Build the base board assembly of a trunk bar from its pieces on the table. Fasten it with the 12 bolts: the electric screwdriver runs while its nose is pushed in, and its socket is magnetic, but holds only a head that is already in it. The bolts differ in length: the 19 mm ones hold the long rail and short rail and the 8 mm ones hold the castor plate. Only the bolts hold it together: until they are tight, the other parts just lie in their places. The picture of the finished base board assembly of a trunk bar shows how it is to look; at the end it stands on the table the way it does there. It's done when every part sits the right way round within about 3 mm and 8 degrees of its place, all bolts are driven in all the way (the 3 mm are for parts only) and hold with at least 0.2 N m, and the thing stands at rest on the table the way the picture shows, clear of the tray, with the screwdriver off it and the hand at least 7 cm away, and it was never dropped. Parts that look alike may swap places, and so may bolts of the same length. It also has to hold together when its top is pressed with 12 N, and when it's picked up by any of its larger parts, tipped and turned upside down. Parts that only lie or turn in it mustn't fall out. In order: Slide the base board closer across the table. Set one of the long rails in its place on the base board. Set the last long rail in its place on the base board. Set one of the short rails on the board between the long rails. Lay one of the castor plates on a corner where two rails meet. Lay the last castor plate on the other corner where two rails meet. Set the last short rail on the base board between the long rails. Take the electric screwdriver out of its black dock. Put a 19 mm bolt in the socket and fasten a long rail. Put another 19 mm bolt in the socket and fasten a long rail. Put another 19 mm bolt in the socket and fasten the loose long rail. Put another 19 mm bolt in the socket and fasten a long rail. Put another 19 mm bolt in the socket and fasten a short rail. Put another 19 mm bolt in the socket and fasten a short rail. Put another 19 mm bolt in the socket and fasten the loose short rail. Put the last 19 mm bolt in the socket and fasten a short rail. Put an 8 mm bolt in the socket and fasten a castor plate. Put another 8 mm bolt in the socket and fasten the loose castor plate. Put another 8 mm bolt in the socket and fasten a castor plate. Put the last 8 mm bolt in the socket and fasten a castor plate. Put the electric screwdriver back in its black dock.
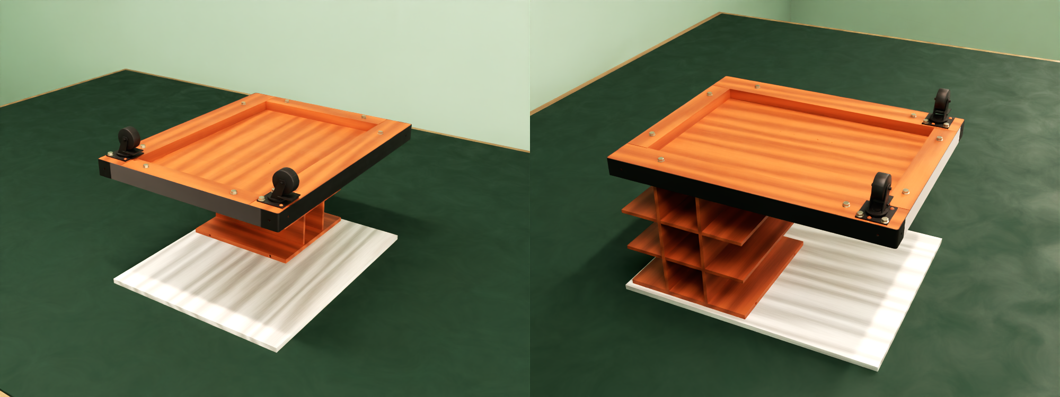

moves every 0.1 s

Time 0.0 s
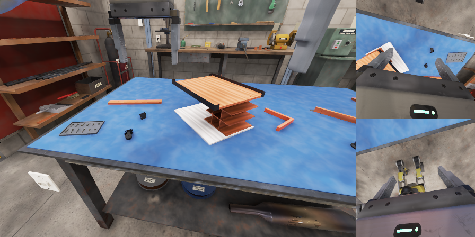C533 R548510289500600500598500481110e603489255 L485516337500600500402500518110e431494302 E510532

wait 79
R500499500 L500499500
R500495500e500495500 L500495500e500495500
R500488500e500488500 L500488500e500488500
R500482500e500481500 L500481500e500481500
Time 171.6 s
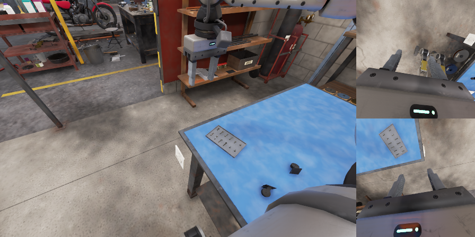C546 R521559351499600500410499456060e584505316 L397556275500600499589501546070e377512208 E477545

R514500499500503500500 L506500511500503500500 B500500521
R514500498500503500500 L505500511500503500500 B500500514
R515500498500503500500 L506499512500503500500
R515500498500503500500e511500492 L507499512501503500500 B498500501
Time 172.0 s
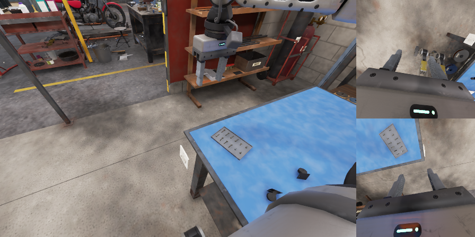C546 R526559350500600500409500460060e588506315 L400556280500600499591500542070e377509212 E477545

R512500498500503500500 L506500510501503500500e503492509 B495500500
R507500498 L504500506 B490500500
R503500499 B485500500
R502500499 B480500500
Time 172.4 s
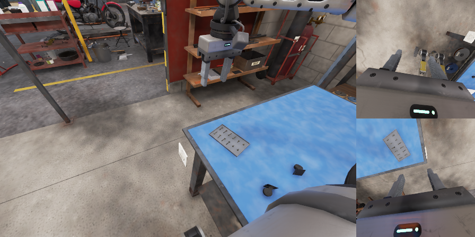C546 R529559350499600500408500462060e591506313 L401556282500600500592500540070e378507215 E477545

L500500500 B475500500
B471500500
B466500500
B462500500
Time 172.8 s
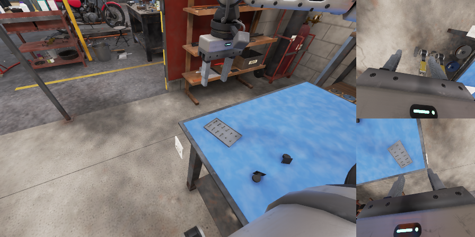C546 R529559350500600500408500462060e591506314 L401556282500600500592500540070e377507216 E477545

B458500500
B454500499
B450500499
B446500500
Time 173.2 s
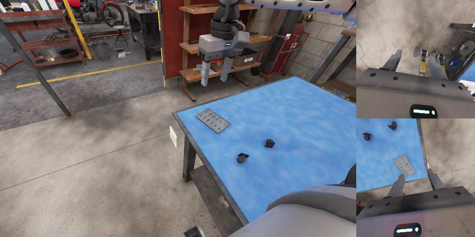C546 R529559350500600500408500462060e591506312 L401556282500600500592500540070e378507214 E477545

B443500500
B440500500
B437500499
B434500499
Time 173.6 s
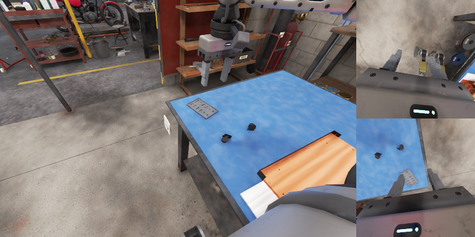C546 R529559350500600500408500462060e590506316 L401556282500600500592500540070e377507217 E477545

B432500500
B430500500
B428500500
B426500499
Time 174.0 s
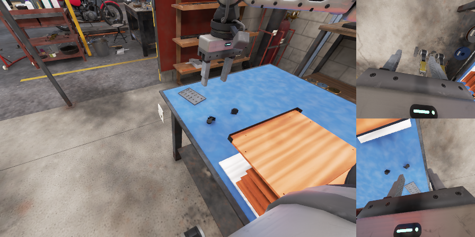C546 R529559350500600500408500462060e590506316 L401556282500600500592500540070e376507218 E477545

R501500500 B425500499
B424500499
R500500500 B424500500
B424500500
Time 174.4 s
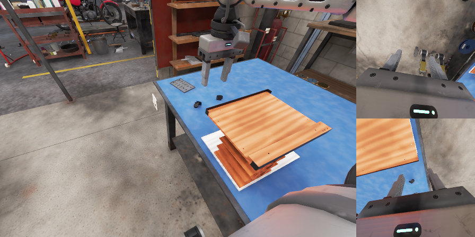C546 R530559350499600500408500462060e591506312 L401556282500600500592500540070e378507214 E477545

B424500500
B424500499
B424500499
B425500499
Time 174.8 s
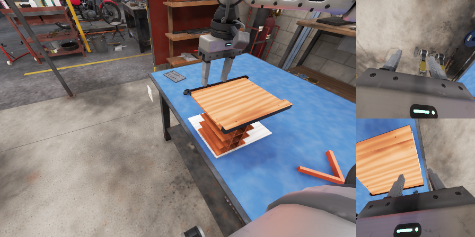C546 R529559350499600500408500462060e591506312 L401556282500600500592500540070e378507214 E477545

B426500500
B428500500
B430500500
B433500499
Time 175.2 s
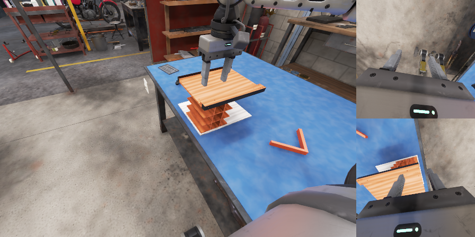C546 R529559350499600500408500462060e590506316 L401556282500600500592500540070e377507218 E477545

B435500499
B437500500
B440500500
B443500500
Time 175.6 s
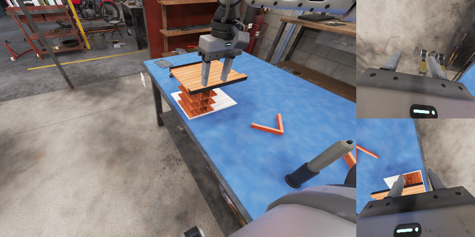C546 R529559350499600500408500462060e590506315 L401556282500600500592500540070e377507217 E477545

B447500499
B451500499
B455500500
B458500500
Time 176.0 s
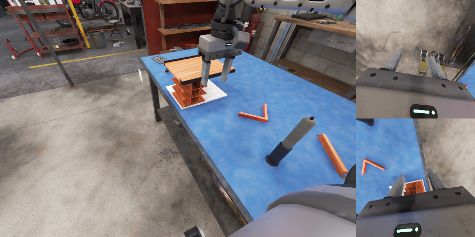C546 R529559350499600500408500462060e591506313 L401556282500600500592500540070e378507214 E477545

L500500500 B463500500
B467500500
B472500500
B476500500
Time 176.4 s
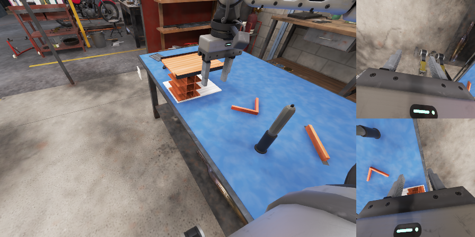C546 R529559350499600500408500462060e591506314 L401556282500600500592500540070e377507215 E477545

B481500500
B486500500
B491500500
B495500499
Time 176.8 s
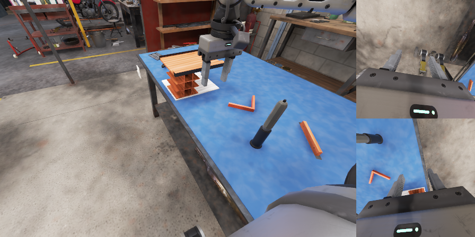C546 R529559350499600500408500462060e591506313 L401556282500600500592500540070e378507215 E477545

R501501500 L500500501499501500500 B498500496
R504500499500501500500 L502500504 B500500490
R509500498500502500500 L505500508500502500500 B500500481
R514500497500504500500 L507500512500503500500 B500500470
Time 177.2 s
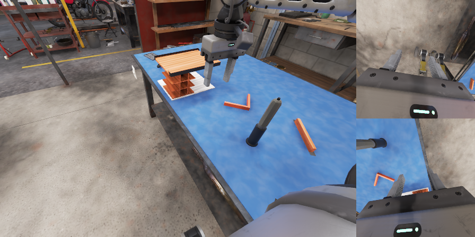C546 R532559349500600500407500463060e592507312 L403556285500600500593500538070e379506215 E477545

R518500496500504500500 L509500514500504500500 B500500461
R520500496500504500500 L510500515500505500500 B500500452
R519500496500504500500 L510500514500504500500 B500500445
R517500495500504500500 L509500513500504500500 B500500438
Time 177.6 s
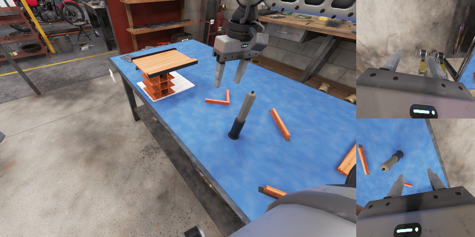C546 R539559347499600500405499469060e599510308 L406556290500600499594500533070e380504223 E477545

R515500496500504500500 L509500512501504500500 B500500432
R513500496500503500500 L508500511501503500500 B500500427
R512500496500503500500 L507500509500502500500 B500500423
R510500497 L506500507500502500500 B500500420
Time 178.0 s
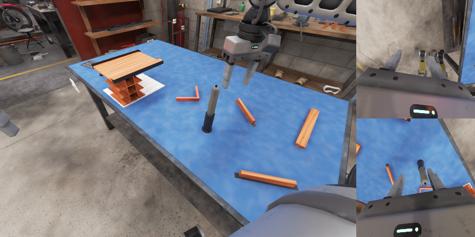C546 R545559345499600501403499474060e601513307 L410556295500600499596500528070e382502224 E477545

R508500498499502499500 L504500506500502500500 B500500418
R506500498 L503500504 B500500417
R503500499500501500500 L502500503 B500500417
B500500419
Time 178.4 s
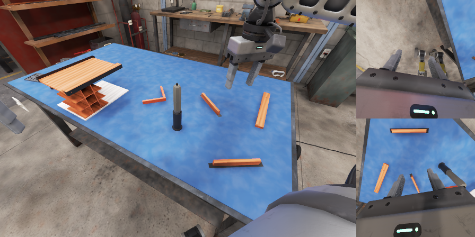C546 R547559345499600500403499475060e605514303 L411556297500600499596500526070e383502230 E477545

R498500500500499500500 L499500498 B500500423
R495500501 L497500496 B500500427
R493500502500498500500 L496500494501499500500 B500500432
R492500503500498500500 L495500493500498500500 B500500437
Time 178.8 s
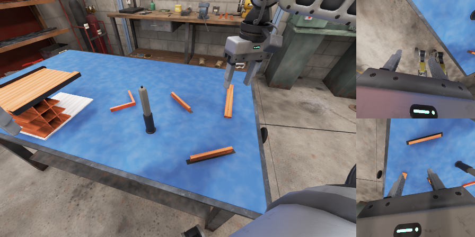C546 R545559346499600500404499473060e602513306 L410556295500600500596500527070e382502226 E477545

R490500503500498500500 L494500492500497500500 B500500444
R487500504500497500500 L492500491500497500500 B500500452
R485500504500497500500 L491500489500497500500 B500500461
R483499504500496500500 L491500487500496500500 B500500470
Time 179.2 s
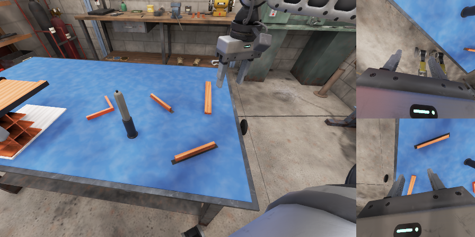C546 R540559347499600500405499470060e600511308 L407556291500600500595500532070e380504223 E477545

R482499505500496500500 L491500486500496500500 B500500479
R481500505500496500500 L490500485500496500500 B500500489
R481500504500496500500 L490500485500495500500
R483500503500496500500 L491500486500496500500
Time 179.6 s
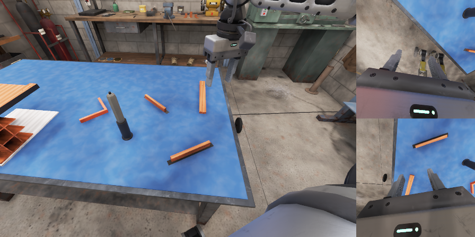C546 R532559349499600500407499464060e594508311 L403556285500600500592500538070e378507218 E477545

R488500502501497500500 L494500490500498500500
R494500502 L497500495
R498500501 L499500498500499500500e501497498
hold
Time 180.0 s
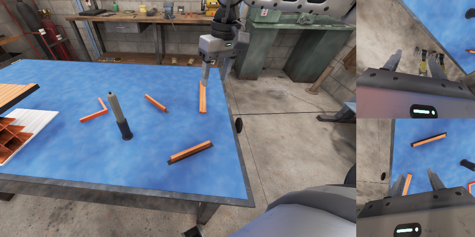C546 R529559350499600500408499462060e592507313 L401556282500600500592500540070e378508214 E477545

hold
hold
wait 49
R500505505501501500500
R501512512503503500500
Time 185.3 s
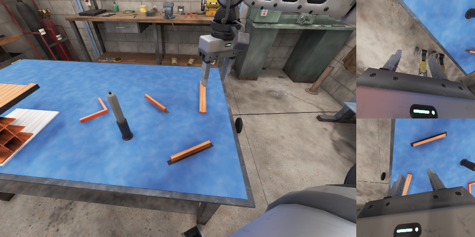C546 R529559350499600501407499462060e592507313 L401556282500600500592500540070e378507214 E477545

R502522522506507500500
R502529530508509499500
R503533535509510499500
R504535538509511500500
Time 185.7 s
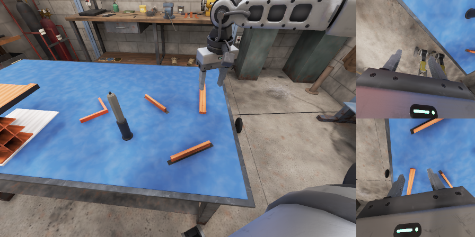C546 R530571362501599511404504474060e589511316 L401556282500600500592500540070e378507214 E477545

R505536538510511501500
R506536538510510501500
R505534538510510502500e488510509
R503534539510511502500
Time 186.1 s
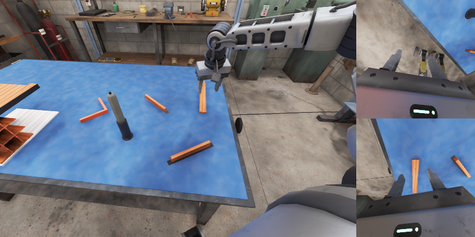C546 R533586378502597524401505490060e585516320 L401556282500600500592500540070e378507214 E477545

R503534538511511502500
R504535537511510502500
R504531534510509503500
R502525530508508503500
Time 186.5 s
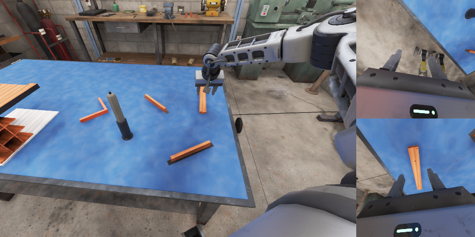C546 R534600394504593537400502505060e578523324 L401556282500600500592500540070e378507214 E477545

R501517522506506502500
R501511514505504501500
R501506508
hold
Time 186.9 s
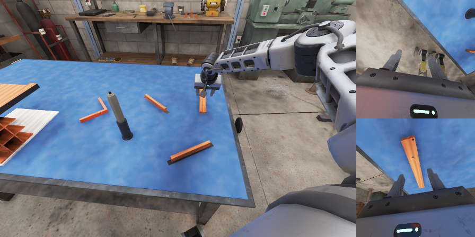C546 R535606401505590543401500512060e574527326 L401556282500600500592500540070e378507214 E477545

hold
hold
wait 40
R501501501500500500503
R502506506
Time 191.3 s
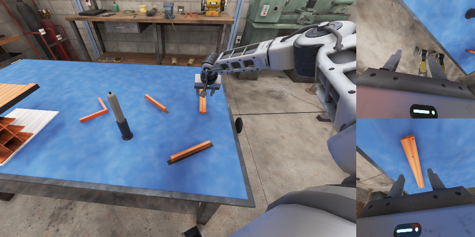C546 R535606401505590543401500512063e574527326 L401556282500600500592500540070e378507214 E477545

R502511511500500501489
R503515516
R503518519500500500497
R504519519
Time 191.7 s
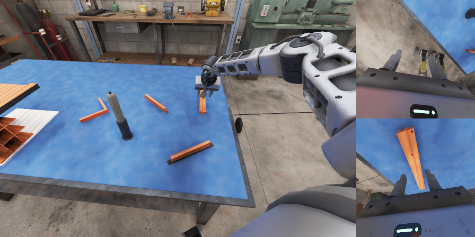C546 R537612407505590543401500512049e569533328 L401556282500600500592500540070e378507214 E477545

R503518517
R503515514
R502513510
R501513508
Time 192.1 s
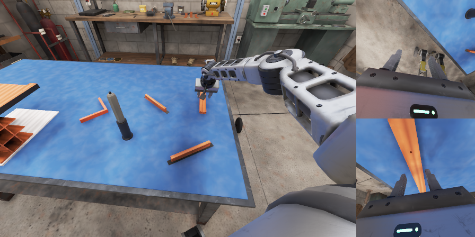C546 R538619413505590543401500512049e561541329 L401556282500600500592500540070e378507214 E477545

R500513507500500500503
R500512505
R500509504501500500496
R500505502
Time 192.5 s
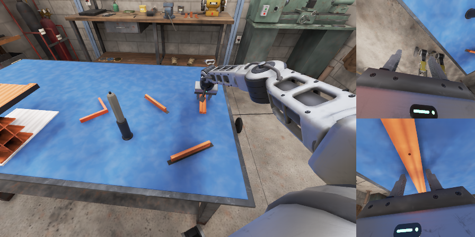C546 R538624415505590543401500512050e555547328 L401556282500600500592500540070e378507214 E477545

hold
hold
hold
hold
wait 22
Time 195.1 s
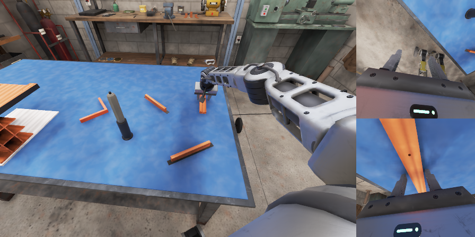C546 R538624416505590543401500512048e555547328 L401556282500600500592500540070e378507214 E477545

R500500500500500500460
R500500500500500500460
R501501500499500500466
hold
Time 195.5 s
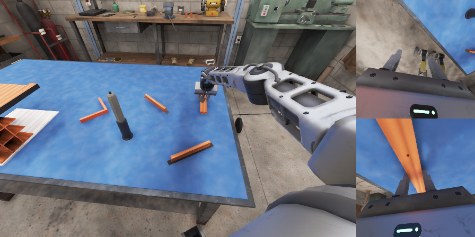C546 R538624416505590543401500512034e555547328 L401556282500600500592500540070e378507214 E477545

R500500500
hold
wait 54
R500498500 L501501501501500499500
R499491499 L505502502503501496500
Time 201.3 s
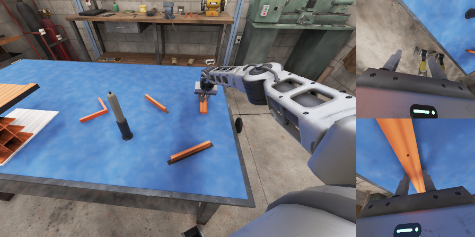C546 R538624416505590543401500512034e554547328 L401556283500600500592499540070e378507214 E477545

R496480498500500501500 L510503504505502492503
R493468494500498504500 L515504505508503488500
R488464486499495507500 L518506506510503486495
R481466476498492511500 L518506507511504485500
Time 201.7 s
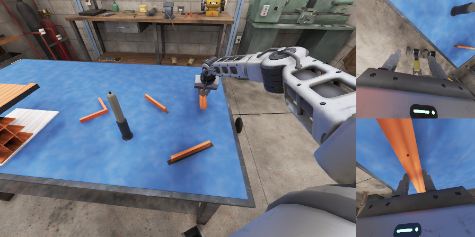C546 R536615414501591543401496510034e564537328 L406558284514599509592484536073e377512210 E477545

R474471468497490515500e540476491 L518506507511504486500
R470476463497488517500 L518505507512503486500
R467480460498487518500 L518504506512503486500
R466481459498487518500 L518504506512503485500
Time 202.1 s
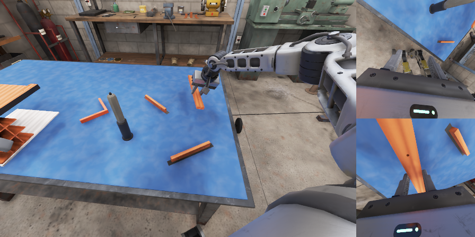C546 R525604400475589538403475495034e580531324 L414561287535591523588460527068e375519204 E477545

R466480460498487519500 L518504507512503485503
R468480460498487519500 L517504507512503486500
R469481460498488519500 L517503506512503487494
R469480460499488519500 L518503505512503486500
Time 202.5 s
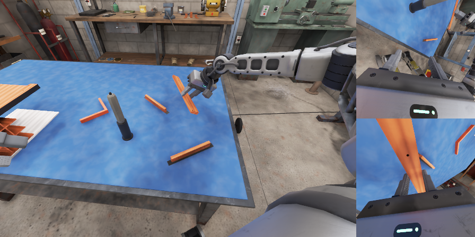C546 R509595381443578527418448477034e591533318 L423563290556574537576437512066e375524200 E477545

R469479459499488519500 L518503505512502486500
R468478458499488519500 L517502505513502486500
R468477458500488520500 L517502505513502487500
R469477457500488520500 L516503506513502487500
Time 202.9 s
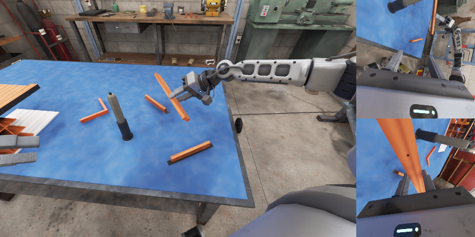C546 R497586365423561516437430467034e596537314 L429563292569556546564423498065e376529196 E477545

R472477456500488519500 L517503506513502487497
R471477457500489519500 L517503505513501487507
R471477458500490520500 L517503505513501487500
R471477458500489520500 L516502505513501487500
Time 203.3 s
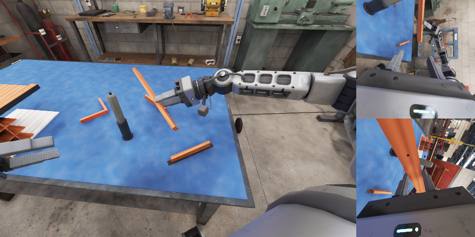C546 R483575345406534501469415457034e598544312 L437565295580529553545413480062e375532198 E477545

R471476458501489520500 L515502506513501487500
R471475459501490520500 L515501506514501487500
R474476461500491520500 L515500507513500487503
R479479466500492518500 L517499508512499489500
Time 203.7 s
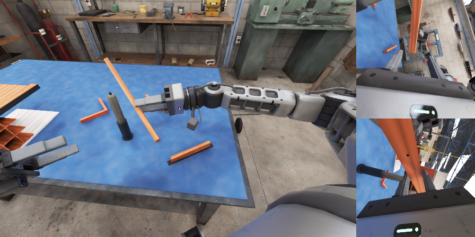C546 R471565328401506487501411454034e593558311 L444566297583503555528411463065e375537204 E477545

R484483473501494514500e487525497 L518498508510500491495e499513520
R489488481501496510500 L516499508506500494500
R493493488500497506500 L512499507503500497500
R497497495500498503500 L508500505
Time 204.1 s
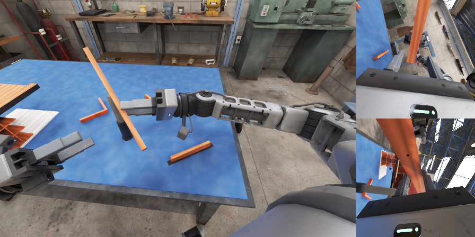C546 R466560319402491480517413454034e588566310 L450565300583490555520413455060e375542212 E477545

L505500503
R500500500 L502500502
hold
L500500500
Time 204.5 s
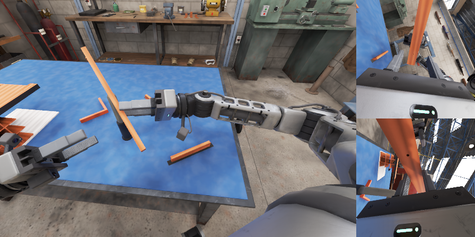C546 R465559319403490479519413454034e588566310 L452565302583489555519413454060e375542213 E477545

hold
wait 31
L501498503500500500503
L502495510
L502491519500499500490
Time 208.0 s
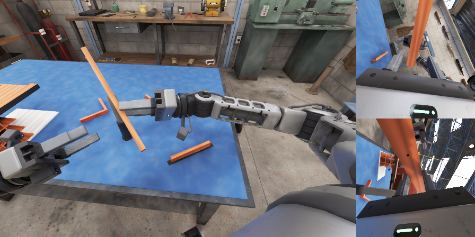C546 R465559319403490479519413454034e588566310 L452563305583489555519413454063e375542215 E477545

L502488527
L503486531500499500495
L503485531
L504487526e503495524
